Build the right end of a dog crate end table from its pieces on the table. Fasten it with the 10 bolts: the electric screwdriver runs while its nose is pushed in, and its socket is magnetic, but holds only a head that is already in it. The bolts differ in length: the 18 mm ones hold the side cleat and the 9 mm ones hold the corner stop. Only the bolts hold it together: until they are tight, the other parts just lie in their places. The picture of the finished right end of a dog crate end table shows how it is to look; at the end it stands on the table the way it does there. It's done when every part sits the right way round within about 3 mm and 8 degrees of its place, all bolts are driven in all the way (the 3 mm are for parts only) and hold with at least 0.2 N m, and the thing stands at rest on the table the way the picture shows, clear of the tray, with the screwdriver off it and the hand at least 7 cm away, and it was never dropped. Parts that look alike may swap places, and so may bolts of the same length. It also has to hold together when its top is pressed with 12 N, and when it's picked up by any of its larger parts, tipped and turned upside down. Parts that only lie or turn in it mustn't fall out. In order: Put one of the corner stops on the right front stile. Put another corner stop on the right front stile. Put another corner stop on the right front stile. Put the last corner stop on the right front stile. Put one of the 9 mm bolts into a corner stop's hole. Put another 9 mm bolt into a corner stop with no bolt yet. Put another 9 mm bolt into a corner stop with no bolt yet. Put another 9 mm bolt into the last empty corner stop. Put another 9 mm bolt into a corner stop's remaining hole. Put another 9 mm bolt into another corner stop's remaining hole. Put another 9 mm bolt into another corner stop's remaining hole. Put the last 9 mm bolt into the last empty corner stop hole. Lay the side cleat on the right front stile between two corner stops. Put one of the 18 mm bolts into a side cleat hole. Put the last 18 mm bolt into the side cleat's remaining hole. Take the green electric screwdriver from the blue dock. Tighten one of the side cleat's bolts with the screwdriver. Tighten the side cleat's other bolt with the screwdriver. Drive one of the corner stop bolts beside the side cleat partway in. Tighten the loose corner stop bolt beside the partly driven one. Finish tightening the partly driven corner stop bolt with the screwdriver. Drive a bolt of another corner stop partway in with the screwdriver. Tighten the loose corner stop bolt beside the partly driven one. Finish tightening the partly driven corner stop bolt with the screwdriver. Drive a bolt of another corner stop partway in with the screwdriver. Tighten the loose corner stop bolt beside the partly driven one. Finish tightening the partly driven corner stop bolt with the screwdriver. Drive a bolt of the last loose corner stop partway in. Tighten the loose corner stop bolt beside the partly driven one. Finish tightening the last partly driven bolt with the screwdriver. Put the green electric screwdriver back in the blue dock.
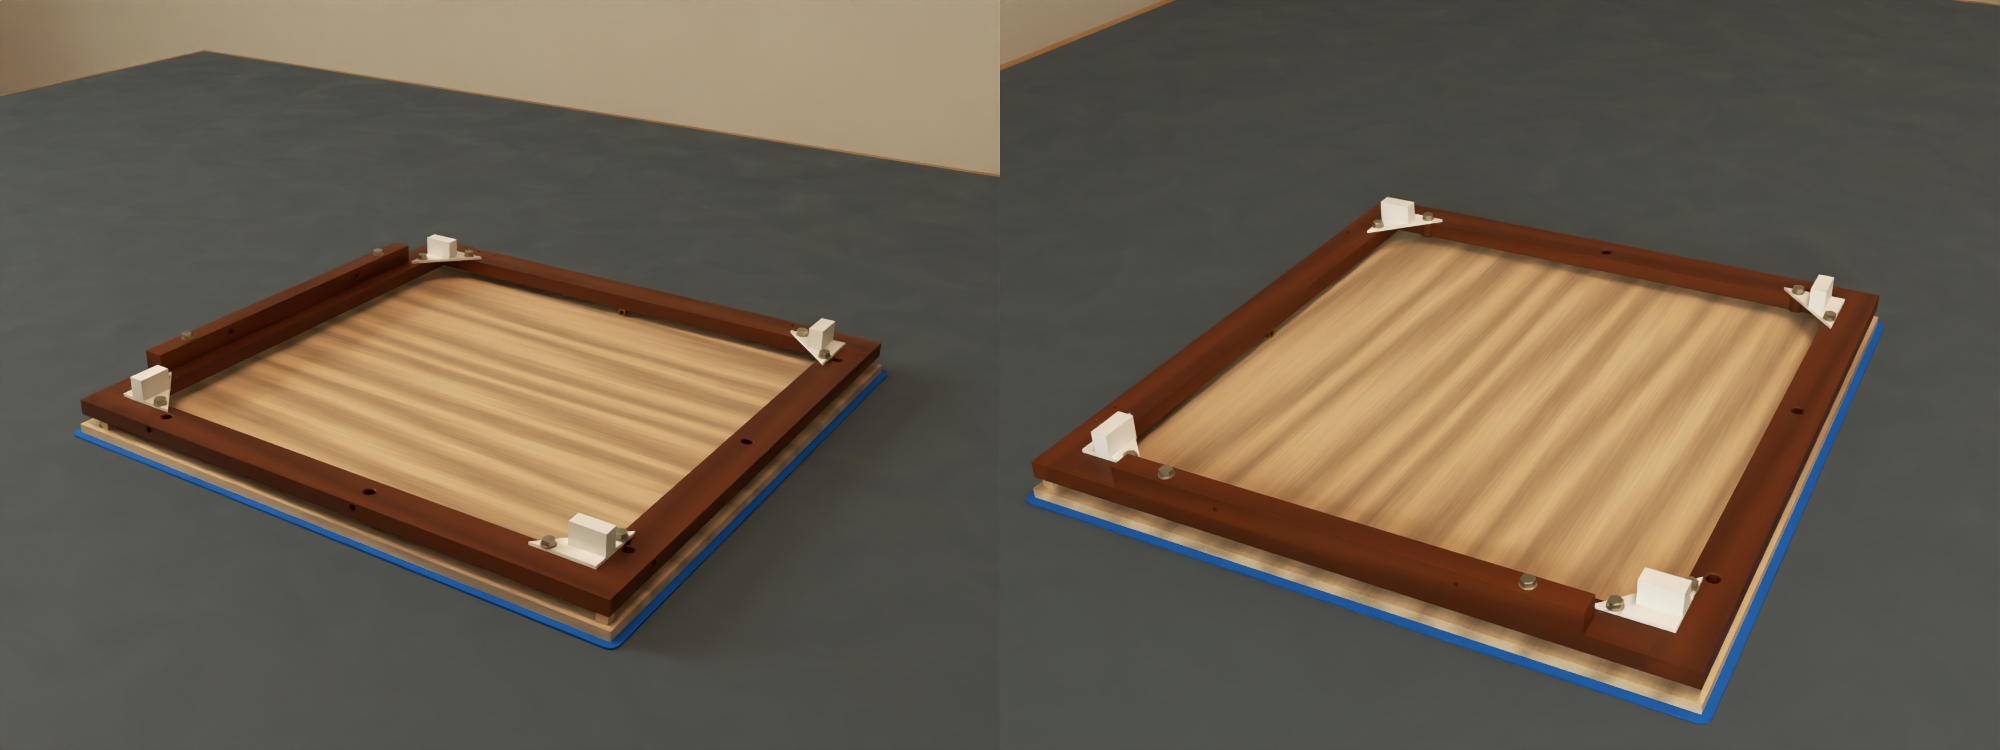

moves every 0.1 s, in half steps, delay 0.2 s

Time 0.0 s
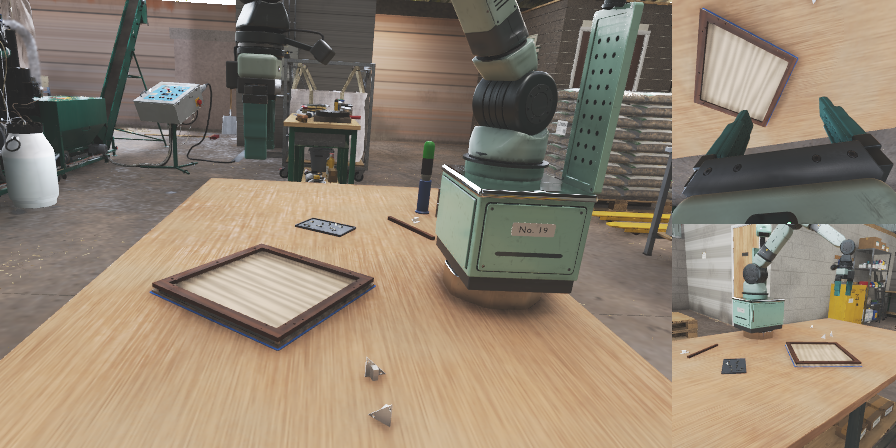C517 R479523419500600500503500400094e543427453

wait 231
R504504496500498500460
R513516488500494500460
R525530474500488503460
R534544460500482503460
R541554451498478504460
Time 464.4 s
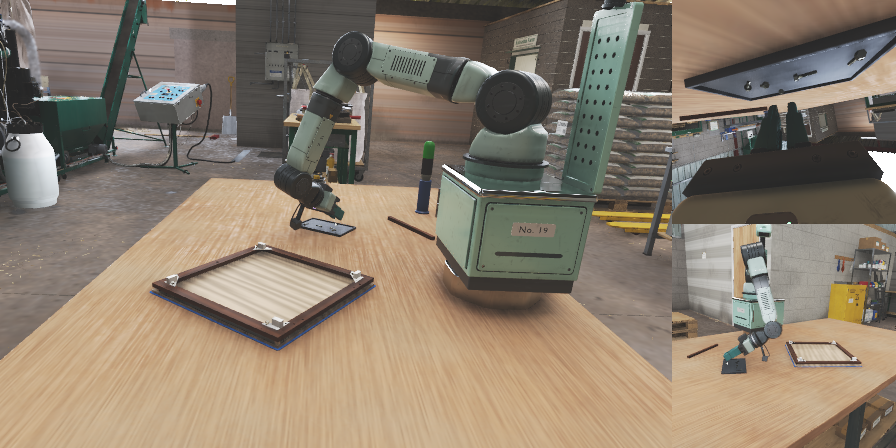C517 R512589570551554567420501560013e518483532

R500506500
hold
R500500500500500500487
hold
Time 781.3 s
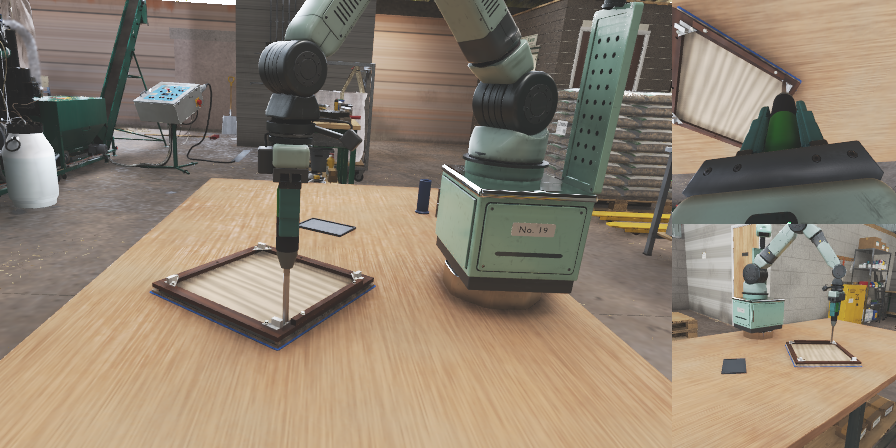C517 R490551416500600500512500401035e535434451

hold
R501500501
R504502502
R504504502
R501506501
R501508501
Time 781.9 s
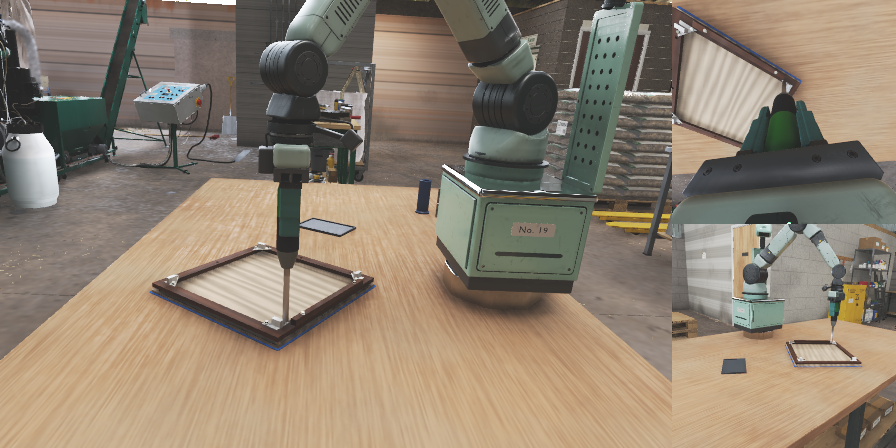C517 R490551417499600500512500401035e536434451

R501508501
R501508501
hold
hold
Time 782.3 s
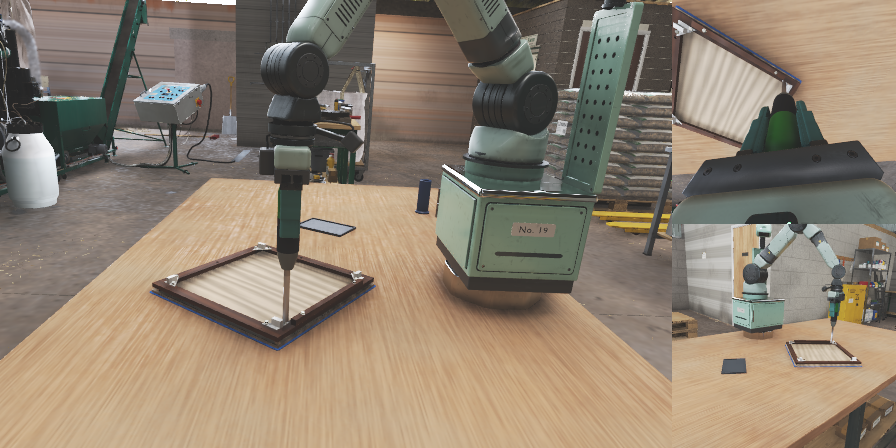C517 R490552417499600500512500401035e536434451

hold
hold
hold
hold
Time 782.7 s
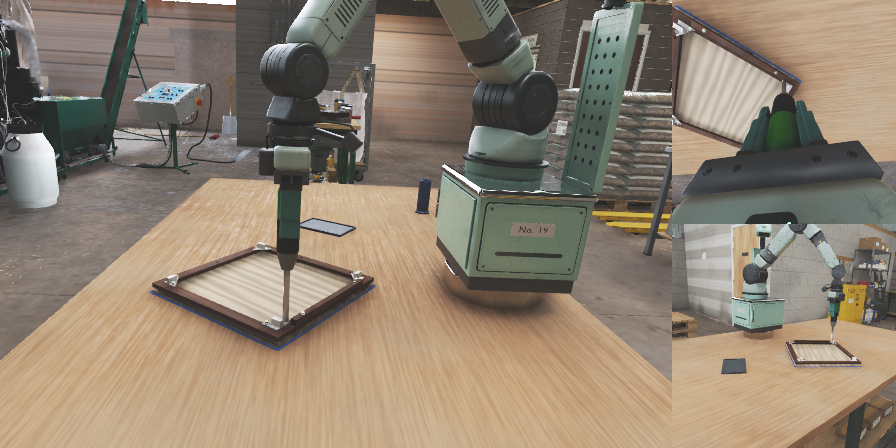C517 R490552417499600500512500401035e535434451

hold
hold
hold
hold
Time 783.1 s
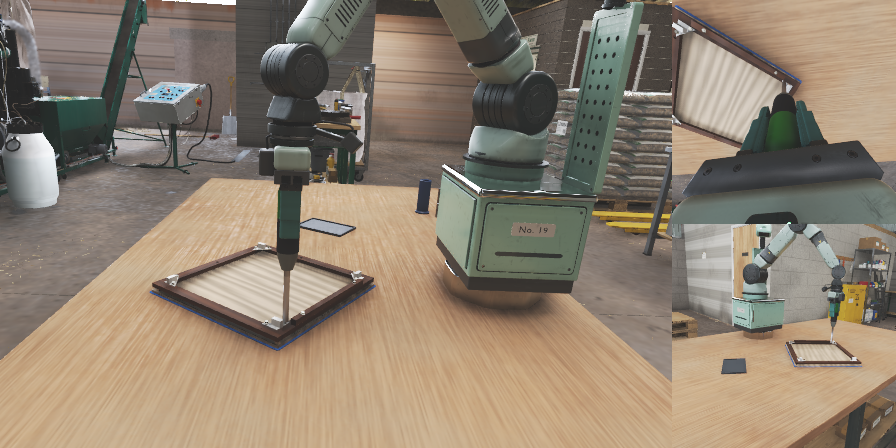C517 R490552417499600500512500401035e535434451

hold
R501502501
R500500500
R500500500
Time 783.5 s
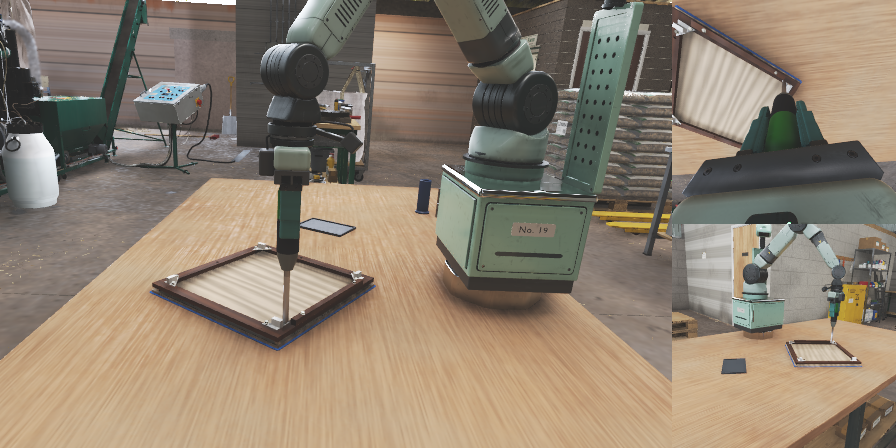C517 R490552417499600500512500401035e535434451

R500498500
hold
hold
hold
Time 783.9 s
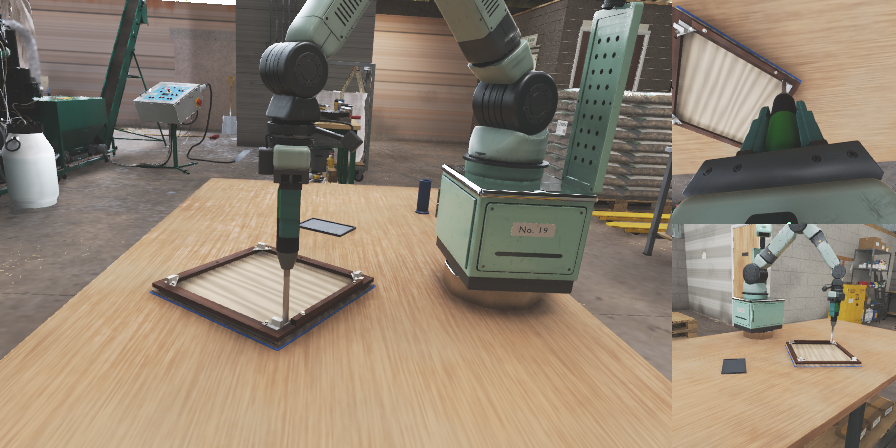C517 R490552417499600500512500401035e535434451

hold
hold
hold
hold
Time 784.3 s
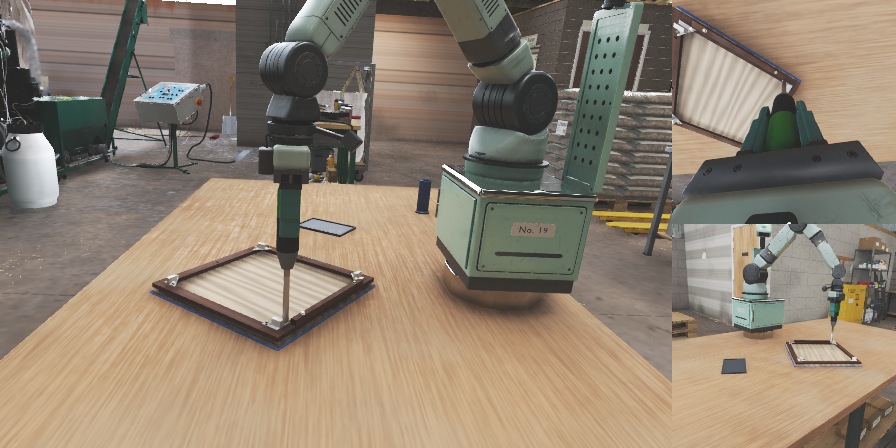C517 R490552417500600500512500401035e535434451

hold
hold
hold
hold
hold
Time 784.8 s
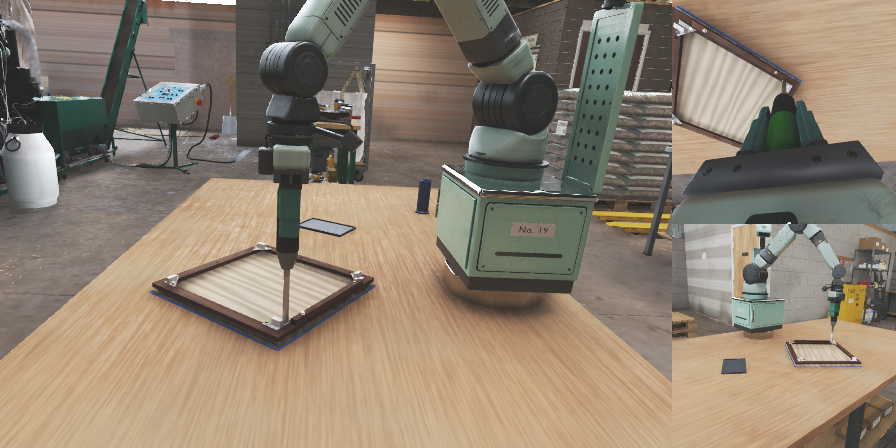C517 R490552417500600500512500401035e535434451

hold
hold
hold
hold
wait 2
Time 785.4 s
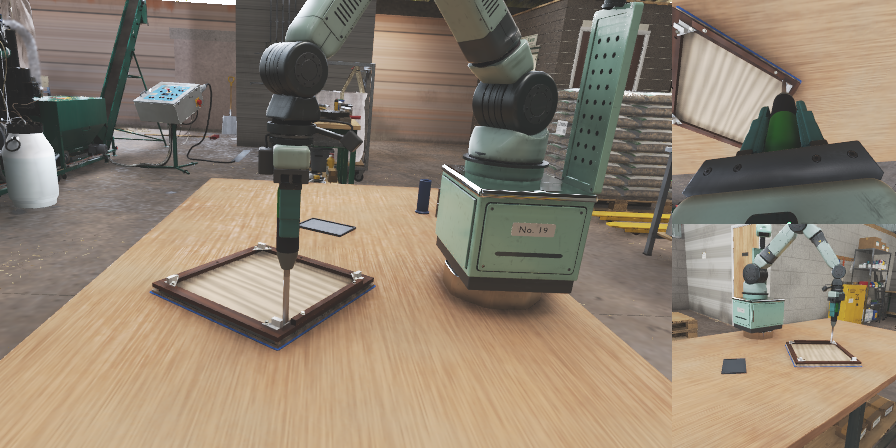C517 R490552417500600500512500401035e535434451

hold
hold
hold
hold
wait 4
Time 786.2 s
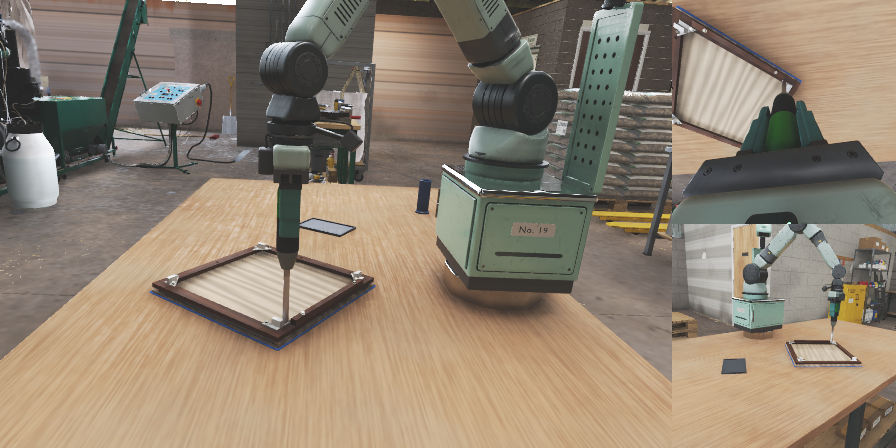C517 R490552417500600500512500401035e535434451

hold
hold
hold
R500496500
R499488499
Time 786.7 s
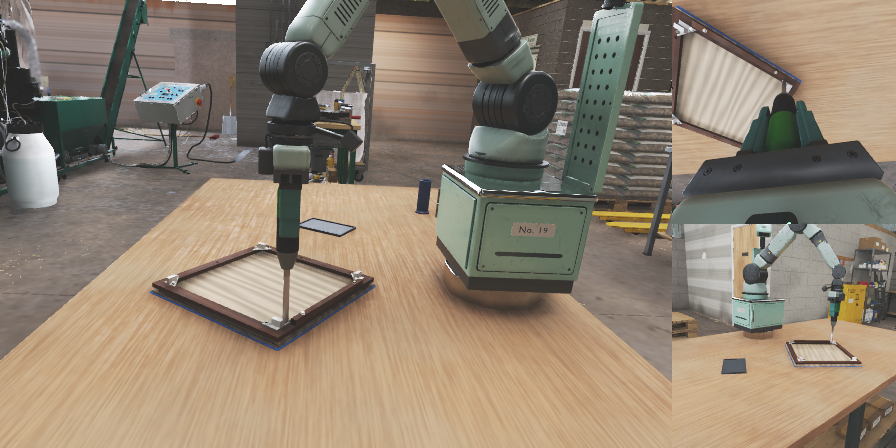C517 R490552417500600500512500401035e535434451

R493480498
R483476497
R472484496
R461490493
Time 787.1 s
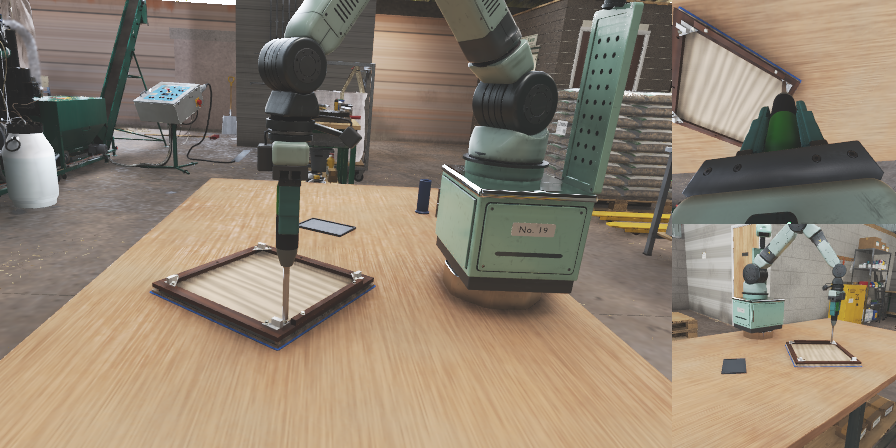C517 R489550416500600500512500401035e536433451

R458494493
R461494493
R472496496
R487496498
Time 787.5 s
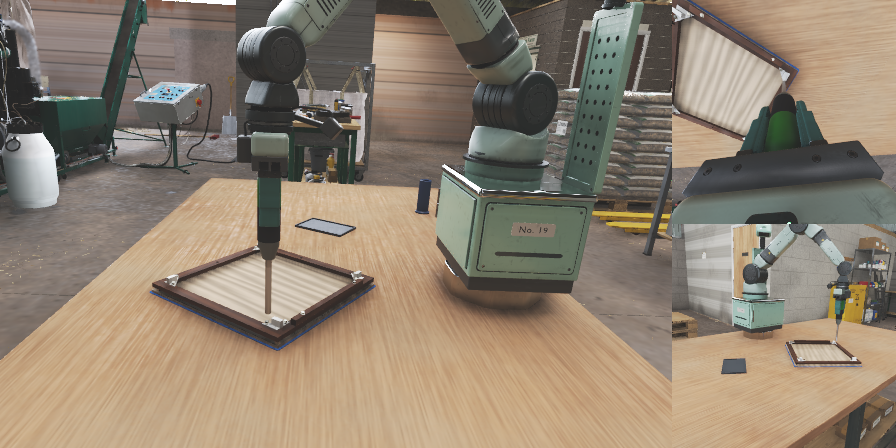C517 R482548415500600500512500401035e533436451

hold
hold
hold
hold
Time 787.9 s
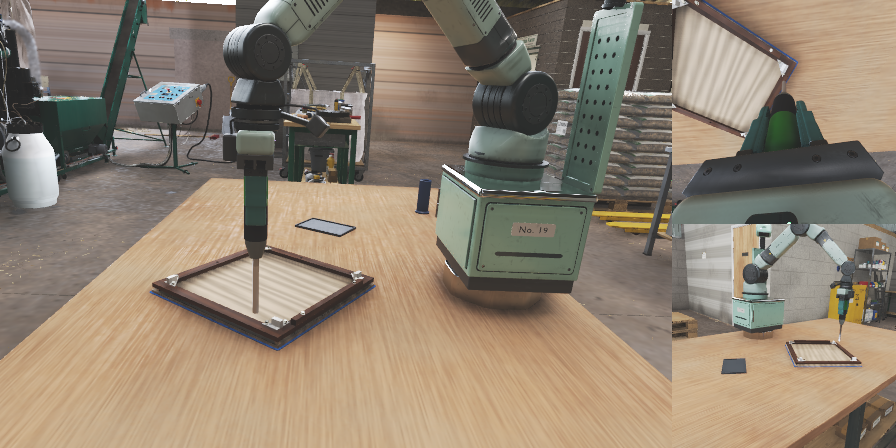C517 R478547415500600500512500401035e531438451

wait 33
R503500500
R517502501
R528506501
R523510501
R510512499
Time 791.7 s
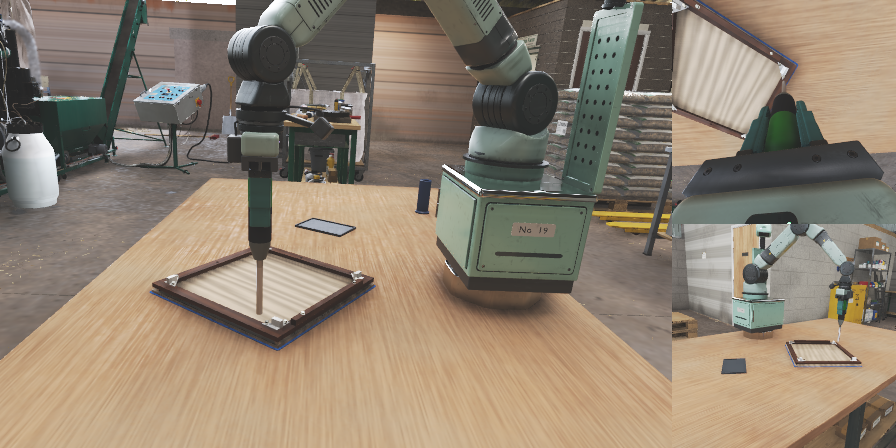C517 R481548415500600500512500401035e532437451

R503508500
R500502500
hold
hold
